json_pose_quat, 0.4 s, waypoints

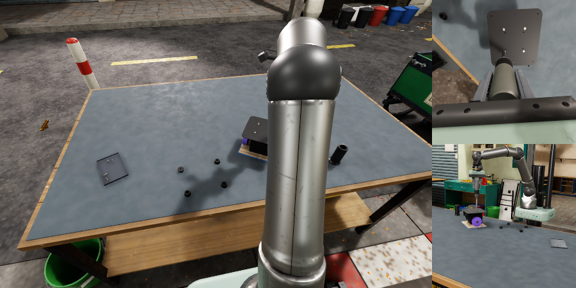R 573 -199 283, 0 0 -100, 87 -50 0, 36. Base. Camera 12 135 694, 69 -13 -71, -18 -98 0
{"arm": {"position": [0.573, -0.199, 0.283], "rotation": [0.002, -0.865, -0.501, -0.001], "gripper": 0.036}, "base": [0.000, 0.000, 0.000]}

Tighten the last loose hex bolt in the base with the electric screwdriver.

{"arm": {"position": [0.574, -0.201, 0.279], "gripper": 0.000}}
